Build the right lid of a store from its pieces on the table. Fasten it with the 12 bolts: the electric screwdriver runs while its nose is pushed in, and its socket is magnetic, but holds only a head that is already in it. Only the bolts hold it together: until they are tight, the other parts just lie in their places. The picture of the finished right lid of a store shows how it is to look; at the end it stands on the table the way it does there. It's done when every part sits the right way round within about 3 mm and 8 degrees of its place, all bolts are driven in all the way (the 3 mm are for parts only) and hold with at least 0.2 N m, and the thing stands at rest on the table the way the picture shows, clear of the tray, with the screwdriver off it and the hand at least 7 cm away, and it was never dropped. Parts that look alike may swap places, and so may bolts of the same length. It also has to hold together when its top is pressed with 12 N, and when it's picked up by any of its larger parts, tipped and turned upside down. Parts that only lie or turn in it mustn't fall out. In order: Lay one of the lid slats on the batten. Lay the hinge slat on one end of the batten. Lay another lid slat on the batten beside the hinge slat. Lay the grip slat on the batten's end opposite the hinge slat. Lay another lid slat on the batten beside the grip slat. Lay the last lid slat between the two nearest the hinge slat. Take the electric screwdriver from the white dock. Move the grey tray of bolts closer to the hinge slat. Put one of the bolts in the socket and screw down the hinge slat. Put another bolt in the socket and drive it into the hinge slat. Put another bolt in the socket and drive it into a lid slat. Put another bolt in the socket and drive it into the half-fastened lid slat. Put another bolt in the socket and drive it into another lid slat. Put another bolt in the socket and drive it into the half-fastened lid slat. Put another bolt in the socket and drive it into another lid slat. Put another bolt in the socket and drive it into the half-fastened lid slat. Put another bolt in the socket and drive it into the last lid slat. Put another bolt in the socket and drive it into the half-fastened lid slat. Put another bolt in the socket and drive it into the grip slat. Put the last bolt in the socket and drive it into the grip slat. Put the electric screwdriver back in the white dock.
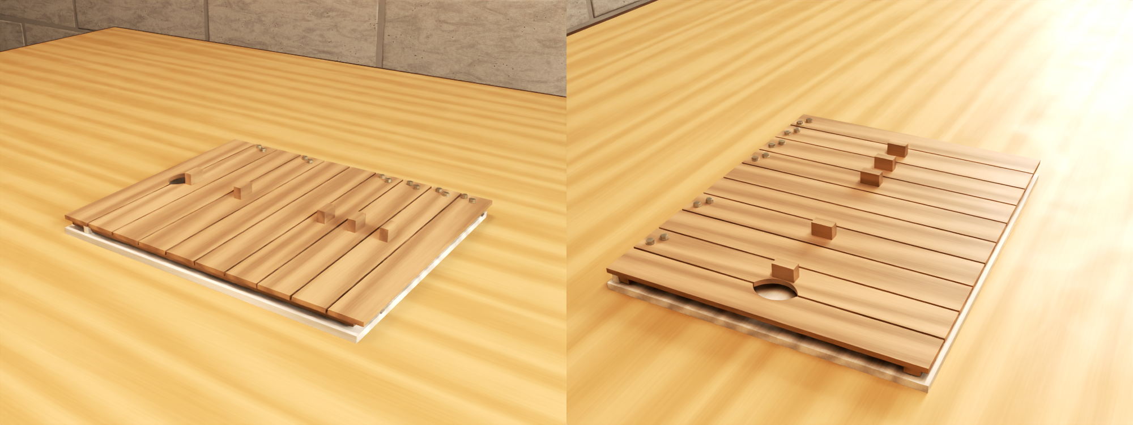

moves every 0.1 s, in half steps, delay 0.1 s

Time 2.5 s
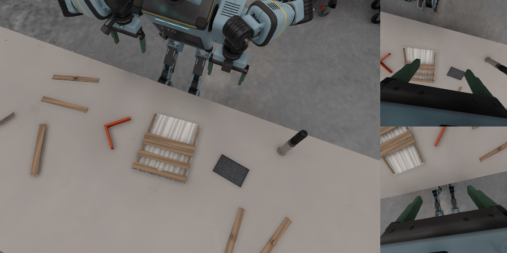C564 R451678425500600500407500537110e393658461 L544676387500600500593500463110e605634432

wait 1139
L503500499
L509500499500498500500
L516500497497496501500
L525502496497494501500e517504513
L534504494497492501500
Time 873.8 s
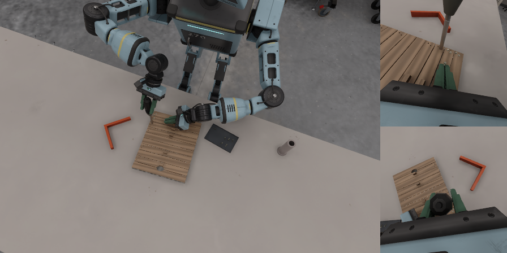C564 R466721374476583451410500545035e418665446 L484756380418557509511501599001e604714391

hold
hold
hold
hold
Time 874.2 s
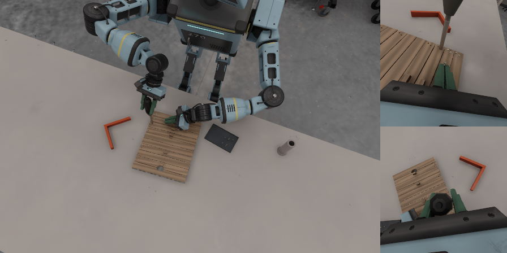C564 R466721374475583450411500545035e418665446 L484756380418557509511501599001e604714391

hold
hold
R498508499
hold
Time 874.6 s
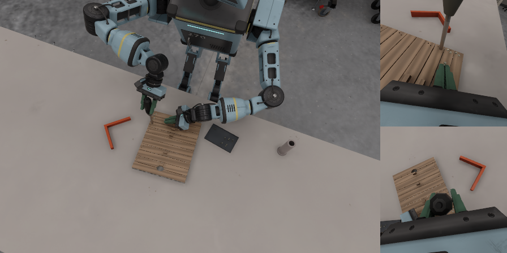C564 R466721374475583450410500545035e418665446 L484756380418557509511501599001e604714391

hold
R500508500
hold
hold
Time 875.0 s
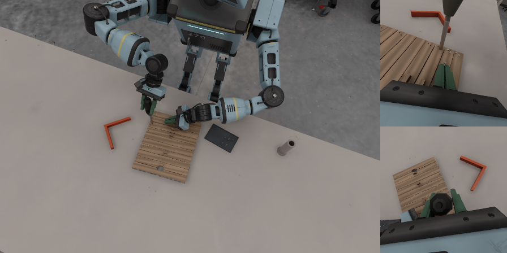C564 R466721374476583450410500544035e418665446 L484756380418557509511501599001e604714391

hold
hold
R498508499
R498504499
R500496500
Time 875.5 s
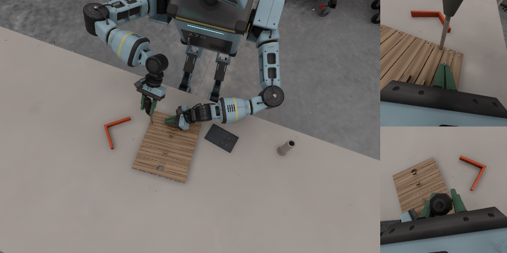C564 R466721374476583450410500545035e418665446 L484756380418557509511501599001e604714391

R500488500
R500478500
R500468500
R500468500
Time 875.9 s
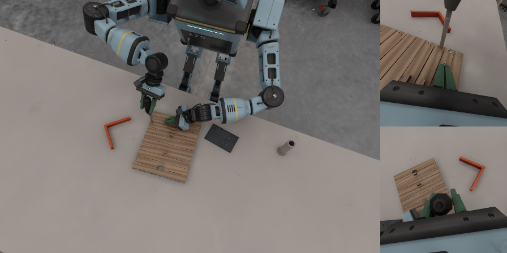C564 R466718374475584451411500545035e418664446 L484756380418557509511500599001e604714391

R500478500
R500488500
hold
hold
